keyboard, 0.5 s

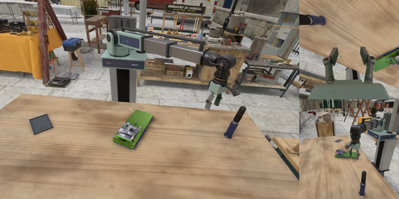R 365 452 633, 3 100 -6, -84 -1 -54, 64. Base. Camera 686, 4 57 82, 100 -8 0

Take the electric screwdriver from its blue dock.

> d112 r18 s4 i2 q6 j1
